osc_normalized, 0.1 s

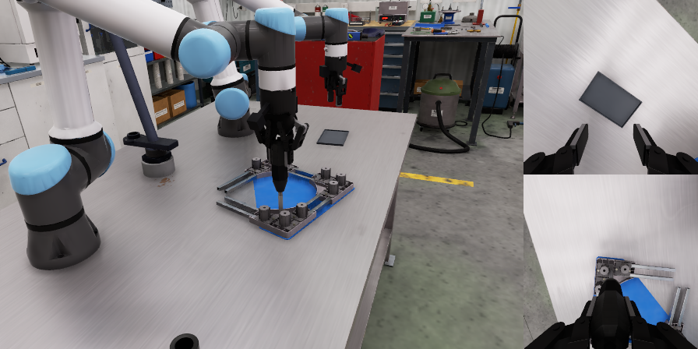R 485 -155 947, 1 0 -100, -98 18 -1, 34. L 446 464 911, 1 0 -100, 64 -76 1, 60. Camera 791 -895 1283, -39 81 -43, 91 41 -4

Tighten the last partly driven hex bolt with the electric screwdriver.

[0.000, 0.000, -0.006, 0.000, 0.000, 0.000, 0.42, 0.000, 0.000, 0.000, 0.000, 0.000, 0.000, -0.41]
